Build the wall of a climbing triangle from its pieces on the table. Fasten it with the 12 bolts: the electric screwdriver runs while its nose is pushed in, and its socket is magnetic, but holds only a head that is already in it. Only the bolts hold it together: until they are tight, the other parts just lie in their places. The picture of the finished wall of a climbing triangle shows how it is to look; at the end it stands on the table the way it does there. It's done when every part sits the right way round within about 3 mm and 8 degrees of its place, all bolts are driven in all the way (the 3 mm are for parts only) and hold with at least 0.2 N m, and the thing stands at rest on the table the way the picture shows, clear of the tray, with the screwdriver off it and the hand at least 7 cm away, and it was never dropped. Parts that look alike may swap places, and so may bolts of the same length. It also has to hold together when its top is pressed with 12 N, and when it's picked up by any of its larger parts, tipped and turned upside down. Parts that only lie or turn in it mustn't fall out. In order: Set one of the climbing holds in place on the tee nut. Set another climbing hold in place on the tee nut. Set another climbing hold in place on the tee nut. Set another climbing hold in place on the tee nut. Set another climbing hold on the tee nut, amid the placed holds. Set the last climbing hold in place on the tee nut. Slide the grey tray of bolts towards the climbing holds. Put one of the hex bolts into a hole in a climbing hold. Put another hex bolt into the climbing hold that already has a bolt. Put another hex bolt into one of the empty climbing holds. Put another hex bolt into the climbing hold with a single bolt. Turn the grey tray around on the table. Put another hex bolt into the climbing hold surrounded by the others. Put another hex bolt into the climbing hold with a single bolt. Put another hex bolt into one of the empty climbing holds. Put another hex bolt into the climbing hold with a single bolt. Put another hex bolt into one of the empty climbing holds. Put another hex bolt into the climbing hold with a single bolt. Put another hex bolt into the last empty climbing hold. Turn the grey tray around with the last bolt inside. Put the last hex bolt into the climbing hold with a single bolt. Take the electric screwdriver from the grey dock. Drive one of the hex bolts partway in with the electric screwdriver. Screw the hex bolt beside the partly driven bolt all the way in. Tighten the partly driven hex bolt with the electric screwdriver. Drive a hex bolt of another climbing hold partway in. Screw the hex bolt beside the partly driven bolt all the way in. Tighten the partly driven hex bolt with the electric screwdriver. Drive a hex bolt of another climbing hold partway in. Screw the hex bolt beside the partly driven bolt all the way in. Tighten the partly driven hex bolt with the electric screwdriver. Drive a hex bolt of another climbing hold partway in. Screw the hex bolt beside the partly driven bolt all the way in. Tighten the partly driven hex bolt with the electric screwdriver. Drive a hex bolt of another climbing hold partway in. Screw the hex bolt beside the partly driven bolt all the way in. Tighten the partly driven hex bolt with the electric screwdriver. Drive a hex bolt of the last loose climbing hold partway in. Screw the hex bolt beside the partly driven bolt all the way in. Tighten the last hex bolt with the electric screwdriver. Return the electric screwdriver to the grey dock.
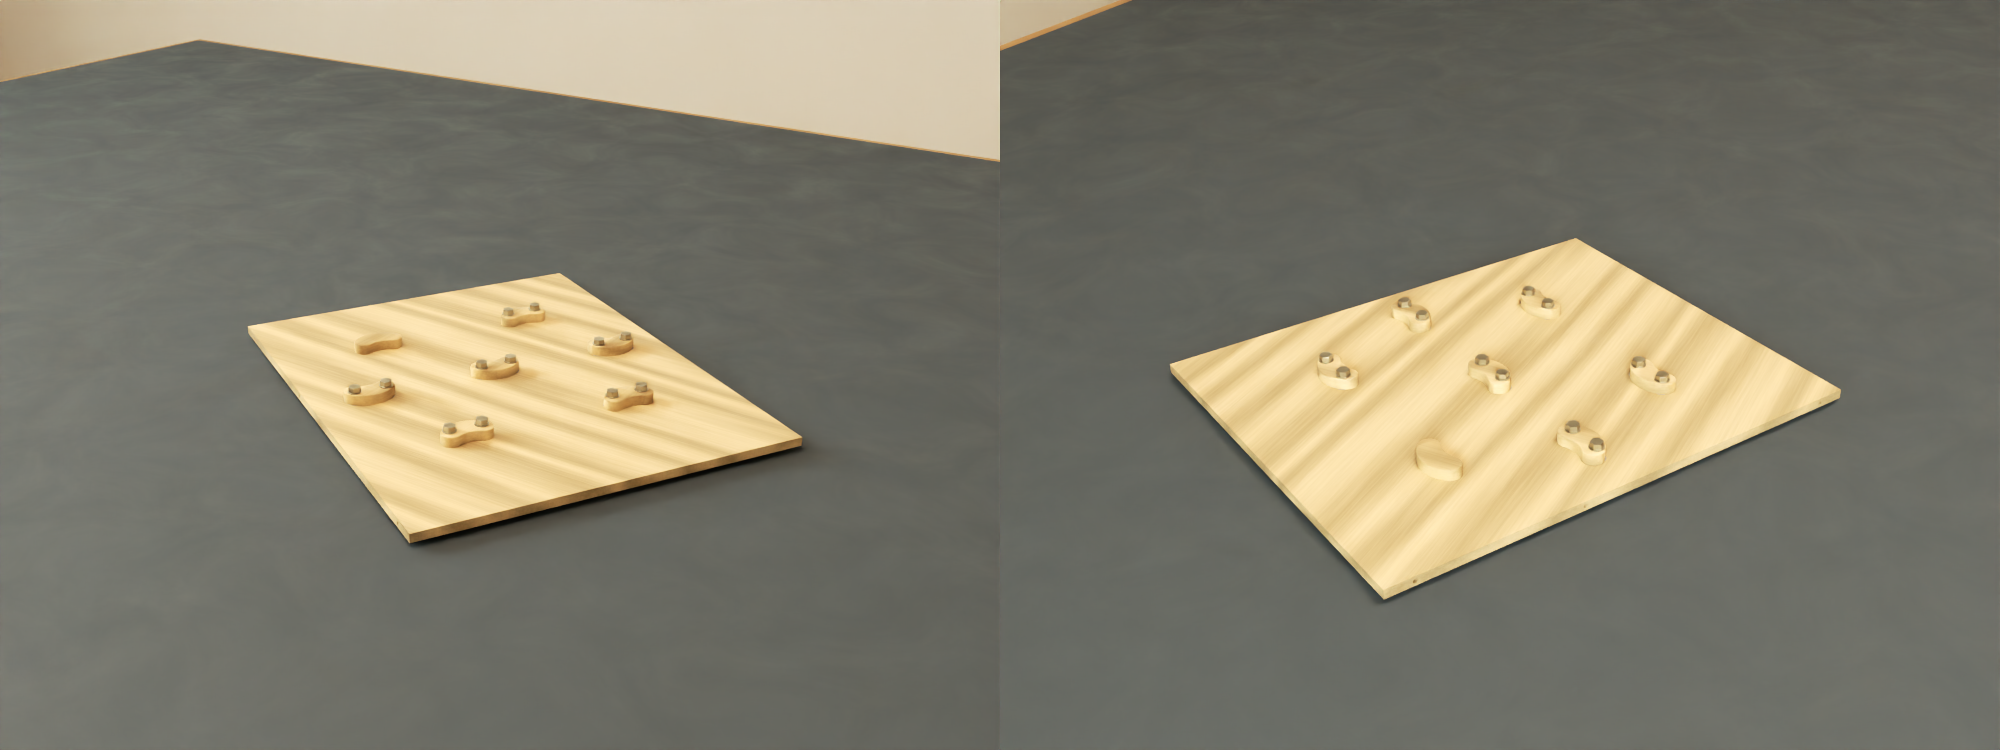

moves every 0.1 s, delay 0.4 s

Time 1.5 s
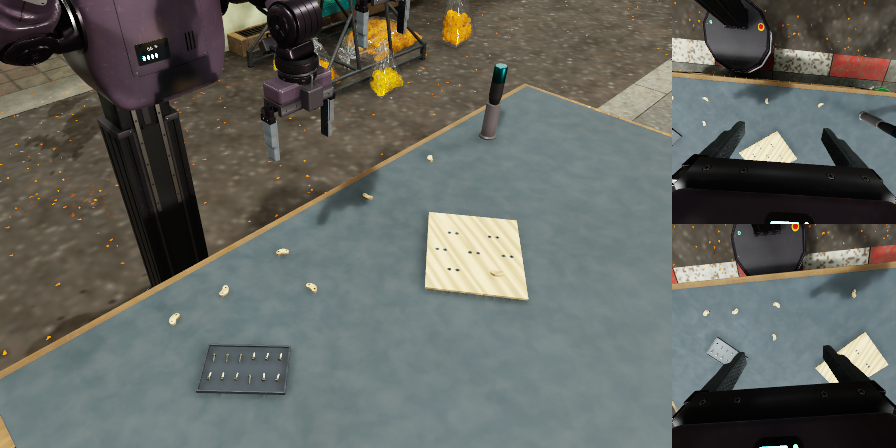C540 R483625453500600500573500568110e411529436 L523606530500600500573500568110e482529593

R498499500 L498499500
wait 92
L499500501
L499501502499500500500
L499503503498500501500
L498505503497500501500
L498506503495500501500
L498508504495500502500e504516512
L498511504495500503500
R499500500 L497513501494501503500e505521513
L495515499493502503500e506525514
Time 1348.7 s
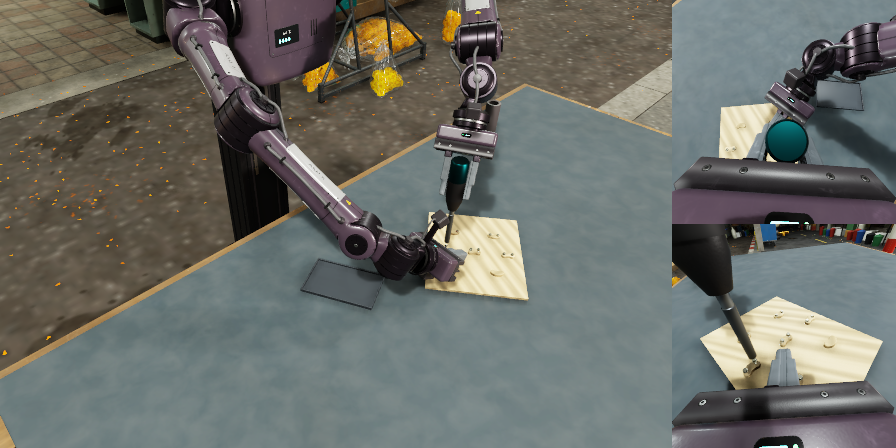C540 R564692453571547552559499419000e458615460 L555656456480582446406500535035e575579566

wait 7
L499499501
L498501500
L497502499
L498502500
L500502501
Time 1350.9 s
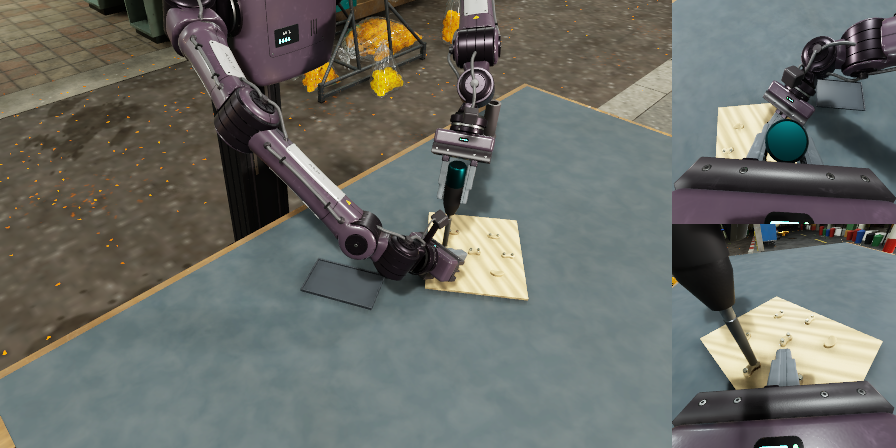C540 R564692453571547552559499419000e459615460 L554658456480582446406500535035e574580566

L500501499
L500502499
hold
hold
hold
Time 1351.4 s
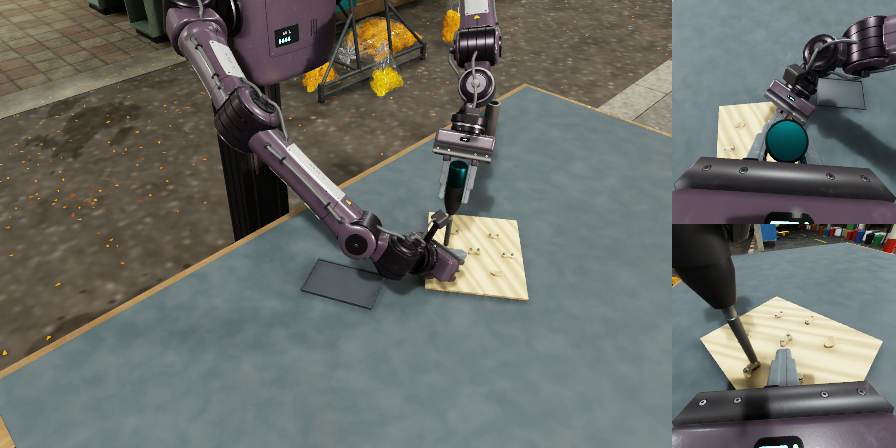C540 R564692453571547552559499419000e459615460 L555658456480582447406500535035e574580566

hold
hold
hold
hold
hold
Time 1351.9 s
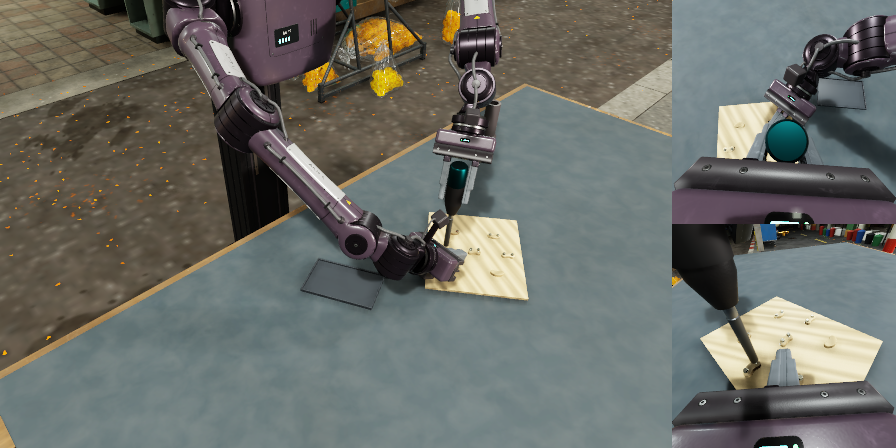C540 R564692453571547552559499419000e459615460 L555659456480582447406500535035e574580565

hold
hold
hold
hold
hold
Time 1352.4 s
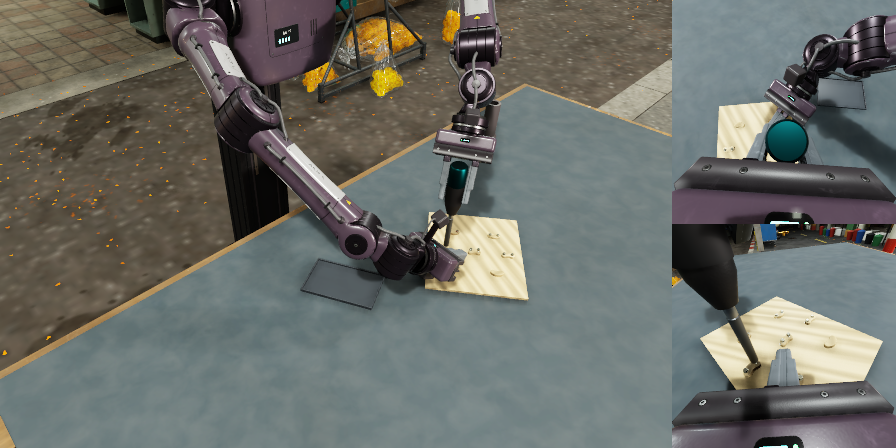C540 R564692453571547552559499419000e459615460 L555659456480582447406500535035e574580565

hold
hold
hold
hold
hold
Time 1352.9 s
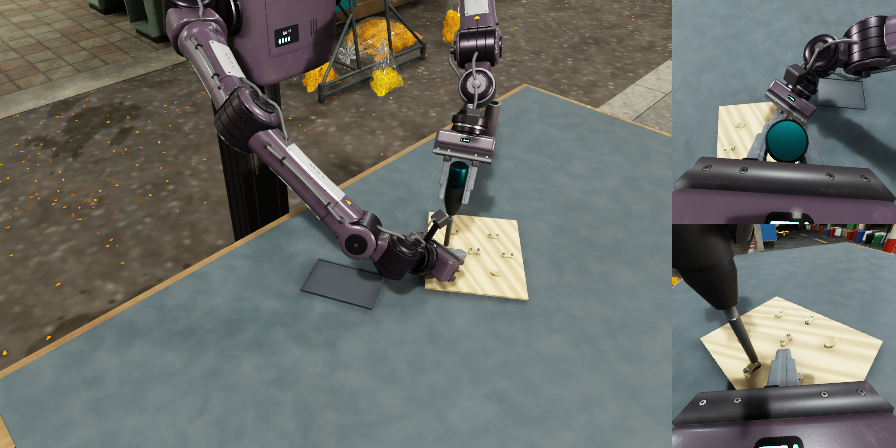C540 R564692453571547552559499419000e459615460 L555659456480582447406500535035e574580565

hold
hold
hold
hold
hold
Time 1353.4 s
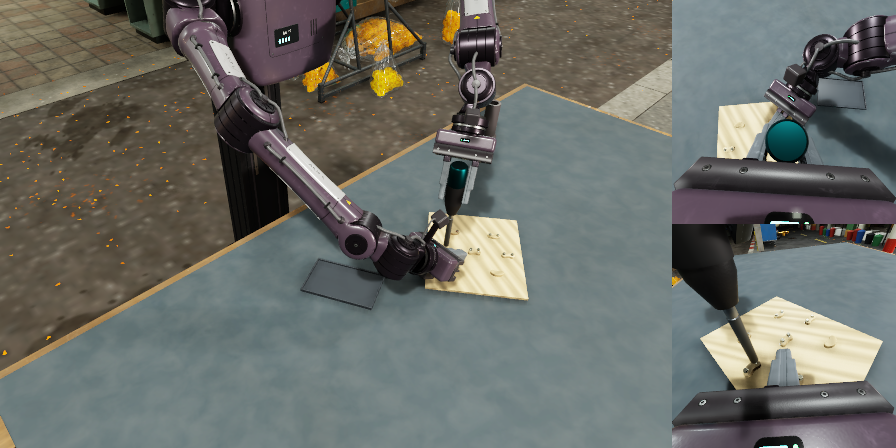C540 R564692453571547552559499419000e459615460 L555659456480582447406500535035e574580565

hold
hold
hold
hold
hold
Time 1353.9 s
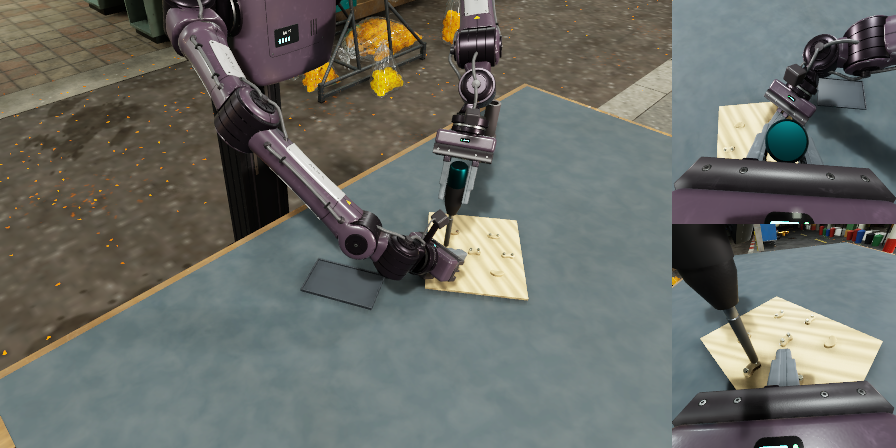C540 R564692453571547552559499419000e459615460 L555659456480582447406500535035e574580565

L499502500
L499503500
L500505500e499501496
L499506500
L499506500
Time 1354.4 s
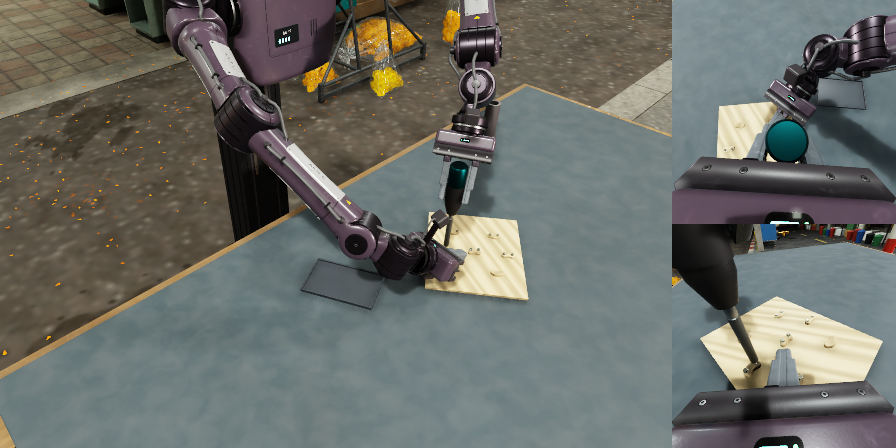C540 R564692453571547552559499419000e459615460 L555659456480582447406500535035e574580565

hold
L499505500
hold
hold
hold
